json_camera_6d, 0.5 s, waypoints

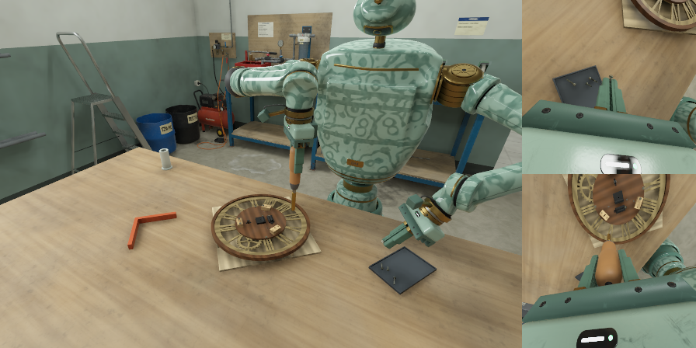R 93 -24 720, 1 87 49, -15 -48 86, 34. L 337 179 717, -57 66 48, 4 -57 82, 2. Base. Camera 578, -1 -87 -49
{"right": {"position": [0.093, -0.024, 0.720], "rotation": [-0.989, 0.083, -0.120, -0.146, -0.482, 0.864], "gripper": 0.034}, "left": {"position": [0.337, 0.179, 0.717], "rotation": [-0.817, -0.492, -0.301, 0.039, -0.568, 0.822], "gripper": 0.002}, "base": [0.000, 0.000, 0.000]}

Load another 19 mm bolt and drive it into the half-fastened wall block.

{"right": {"position": [0.168, -0.014, 0.650], "rotation": [-0.989, 0.083, -0.120, -0.146, -0.483, 0.864], "gripper": 0.024}, "left": {"position": [0.258, 0.160, 0.705], "rotation": [-0.348, -0.827, -0.442, 0.156, -0.516, 0.842], "gripper": 0.000}, "base": [0.000, 0.000, 0.000]}
